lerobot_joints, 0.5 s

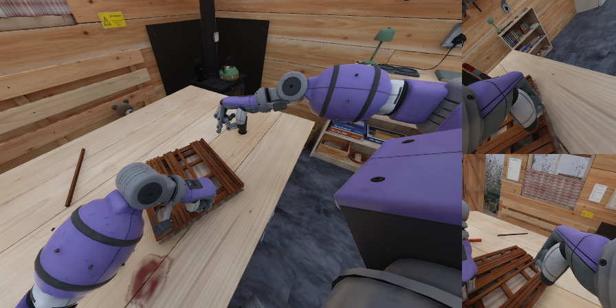R joints 74 88 -50 116 118 -27 -14, 494 -253 217, 17 48 -86, 85 38 37, 0, tips 21 44 81, 17 48 125, 6 43 75, -10 40 66. L joints 72 13 -60 108 58 -78 -18, 379 -116 60, 0 1 -100, 2 100 1, 0, tips 21 -44 80, 18 -48 125, 6 -44 74, -10 -40 66. Torso joints 377. Base. Head -37 45. Camera 167 -49 499, 56 -42 -71, -60 -80 0
{"right_j1.pos": 73.8, "right_j2.pos": 87.8, "right_j3.pos": -49.7, "right_j4.pos": 115.7, "right_j5.pos": 118.0, "right_j6.pos": -27.3, "right_j7.pos": -14.2, "right_grip.pos": 0, "right_thumb_x.pos": 21.0, "right_thumb_y.pos": 44.3, "right_thumb_z.pos": 80.8, "right_index_x.pos": 17.1, "right_index_y.pos": 48.2, "right_index_z.pos": 124.7, "right_middle_x.pos": 6.0, "right_middle_y.pos": 43.5, "right_middle_z.pos": 74.7, "right_ring_x.pos": -9.7, "right_ring_y.pos": 40.2, "right_ring_z.pos": 66.2, "left_j1.pos": 72.0, "left_j2.pos": 13.4, "left_j3.pos": -60.0, "left_j4.pos": 108.3, "left_j5.pos": 57.8, "left_j6.pos": -78.5, "left_j7.pos": -17.7, "left_grip.pos": 0, "left_thumb_x.pos": 21.1, "left_thumb_y.pos": -43.9, "left_thumb_z.pos": 80.3, "left_index_x.pos": 17.5, "left_index_y.pos": -47.9, "left_index_z.pos": 124.6, "left_middle_x.pos": 6.2, "left_middle_y.pos": -43.6, "left_middle_z.pos": 74.3, "left_ring_x.pos": -10.2, "left_ring_y.pos": -40.4, "left_ring_z.pos": 65.9, "t1.pos": 377.2, "forward.pos": 0.0, "left.pos": 0.0, "turn_left.pos": 0.0, "pan.pos": -36.9, "tilt.pos": 45.2}

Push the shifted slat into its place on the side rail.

{"right_j1.pos": 87.3, "right_j2.pos": 60.5, "right_j3.pos": -55.4, "right_j4.pos": 103.8, "right_j5.pos": 72.4, "right_j6.pos": -48.2, "right_j7.pos": 21.3, "right_grip.pos": 0, "right_thumb_x.pos": 21.0, "right_thumb_y.pos": 44.2, "right_thumb_z.pos": 80.7, "right_index_x.pos": 16.7, "right_index_y.pos": 48.1, "right_index_z.pos": 124.6, "right_middle_x.pos": 6.0, "right_middle_y.pos": 43.5, "right_middle_z.pos": 74.6, "right_ring_x.pos": -9.8, "right_ring_y.pos": 40.2, "right_ring_z.pos": 66.2, "left_j1.pos": 71.4, "left_j2.pos": 13.3, "left_j3.pos": -59.6, "left_j4.pos": 108.2, "left_j5.pos": 57.5, "left_j6.pos": -78.7, "left_j7.pos": -18.0, "left_grip.pos": 0, "left_thumb_x.pos": 21.1, "left_thumb_y.pos": -43.9, "left_thumb_z.pos": 80.0, "left_index_x.pos": 17.5, "left_index_y.pos": -48.0, "left_index_z.pos": 124.8, "left_middle_x.pos": 6.2, "left_middle_y.pos": -43.5, "left_middle_z.pos": 73.8, "left_ring_x.pos": -10.2, "left_ring_y.pos": -40.5, "left_ring_z.pos": 65.7, "t1.pos": 378.3, "forward.pos": 0.0, "left.pos": 0.2, "turn_left.pos": 0.0, "pan.pos": -36.8, "tilt.pos": 45.2}
